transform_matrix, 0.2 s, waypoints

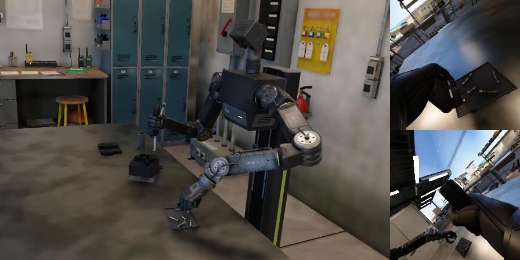R 428 -91 263, -25 96 7, 95 24 18, 0, tips 31 54 86, 16 29 61, 5 27 61, -7 23 58, -18 23 58. L 482 318 55, -4 -16 -99, -100 5 3, 2, tips 15 -29 90, 16 -50 92, 5 -37 62, -8 -33 55, -18 -33 50. Base. Camera 1020 1390 699, -43 -86 -28, -90 43 6
right matrix: -0.156 0.954 -0.255 0.428 -0.117 0.238 0.964 -0.091 0.981 0.180 0.075 0.263; gripper: 0.000; thumb: 0.031 0.054 0.086; index: 0.016 0.029 0.061; middle: 0.005 0.027 0.061; ring: -0.007 0.023 0.058; little: -0.018 0.023 0.058
left matrix: -0.049 -0.998 -0.039 0.482 -0.985 0.055 -0.164 0.318 0.166 0.030 -0.986 0.055; gripper: 0.002; thumb: 0.015 -0.029 0.090; index: 0.016 -0.050 0.092; middle: 0.005 -0.037 0.062; ring: -0.008 -0.033 0.055; little: -0.018 -0.033 0.050
base: 0.000 0.000 0.000

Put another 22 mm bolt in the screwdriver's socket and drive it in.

right matrix: -0.152 0.954 -0.258 0.428 -0.112 0.242 0.964 -0.091 0.982 0.175 0.071 0.263; thumb: 0.028 0.063 0.080; index: 0.017 0.037 0.042; middle: 0.005 0.039 0.046; ring: -0.009 0.036 0.042; little: -0.019 0.034 0.038
left matrix: -0.030 -1.000 -0.002 0.480 -0.999 0.030 -0.014 0.336 0.015 0.002 -1.000 0.035; index: 0.015 -0.050 0.092; ring: -0.008 -0.034 0.055; little: -0.017 -0.033 0.049
